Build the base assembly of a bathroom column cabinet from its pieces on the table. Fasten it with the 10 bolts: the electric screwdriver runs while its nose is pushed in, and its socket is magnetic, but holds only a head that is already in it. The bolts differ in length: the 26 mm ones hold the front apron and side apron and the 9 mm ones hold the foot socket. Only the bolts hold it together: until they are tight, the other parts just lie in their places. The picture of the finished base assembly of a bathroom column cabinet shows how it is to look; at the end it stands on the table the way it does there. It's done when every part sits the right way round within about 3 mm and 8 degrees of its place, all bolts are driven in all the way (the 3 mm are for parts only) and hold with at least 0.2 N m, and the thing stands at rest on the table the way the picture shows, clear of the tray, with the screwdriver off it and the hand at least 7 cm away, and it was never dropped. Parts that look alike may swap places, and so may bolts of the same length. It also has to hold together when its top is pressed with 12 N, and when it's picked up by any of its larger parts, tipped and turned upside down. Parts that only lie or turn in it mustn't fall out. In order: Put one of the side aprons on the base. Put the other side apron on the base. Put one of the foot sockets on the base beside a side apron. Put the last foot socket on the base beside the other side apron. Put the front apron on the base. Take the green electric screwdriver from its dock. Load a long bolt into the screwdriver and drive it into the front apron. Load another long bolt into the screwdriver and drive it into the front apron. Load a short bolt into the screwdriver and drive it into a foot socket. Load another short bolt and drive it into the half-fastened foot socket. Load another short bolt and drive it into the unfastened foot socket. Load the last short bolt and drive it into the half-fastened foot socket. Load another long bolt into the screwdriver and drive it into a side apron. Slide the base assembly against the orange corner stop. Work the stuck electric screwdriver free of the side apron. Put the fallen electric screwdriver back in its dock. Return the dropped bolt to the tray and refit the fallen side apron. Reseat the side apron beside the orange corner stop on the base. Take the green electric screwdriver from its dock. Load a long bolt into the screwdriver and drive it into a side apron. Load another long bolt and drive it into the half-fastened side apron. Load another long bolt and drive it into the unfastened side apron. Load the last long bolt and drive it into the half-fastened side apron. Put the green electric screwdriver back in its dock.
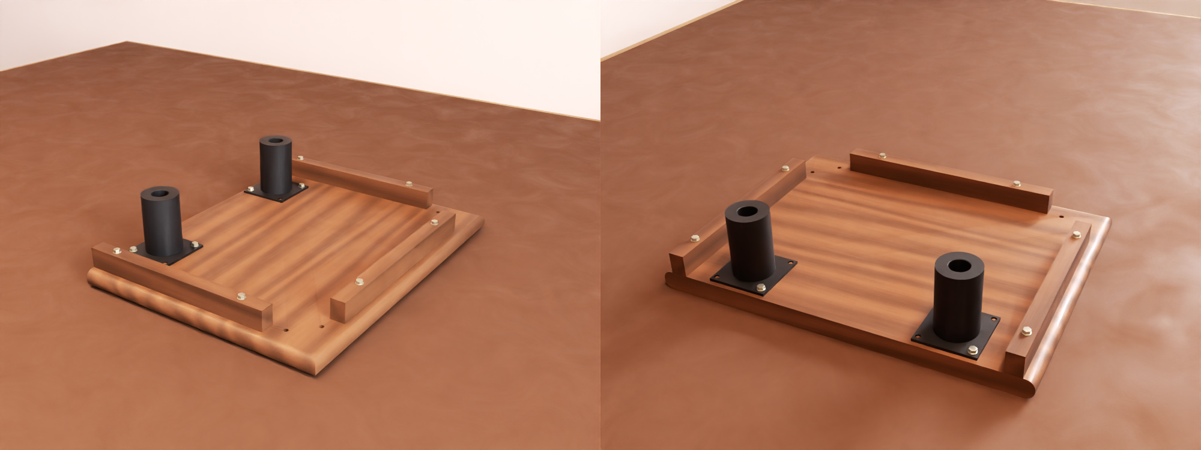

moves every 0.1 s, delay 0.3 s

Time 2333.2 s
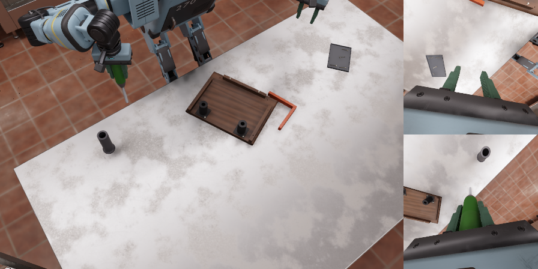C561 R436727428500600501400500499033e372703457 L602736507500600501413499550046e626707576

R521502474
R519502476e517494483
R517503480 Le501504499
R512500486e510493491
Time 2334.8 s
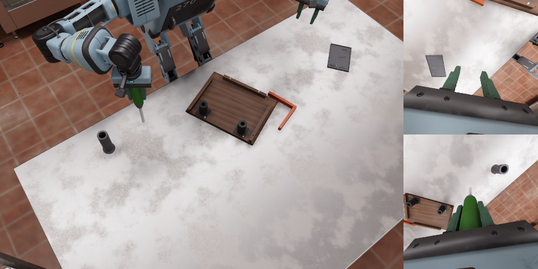C561 R451728410500600501400500499033e386701442 L603735507500600500413500550046e626706576

Le501505498
Re499497501
Le500504499
Re498494502
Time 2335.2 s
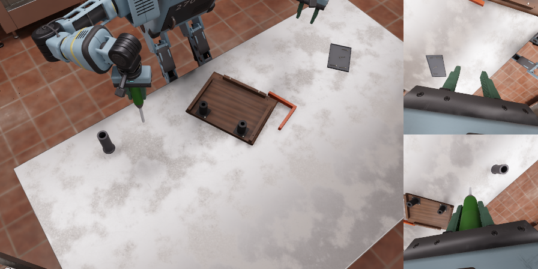C561 R451729410500600501400500499033e386701442 L603736507500600500413500550046e626706576

Le501505499
Re499498501
Le500503499
hold
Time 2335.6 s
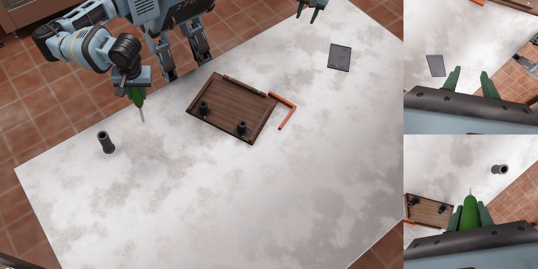C561 R451729410500600501400500499033e386701442 L603736507500600500413500550046e626706576

hold
hold
Re499496502
hold
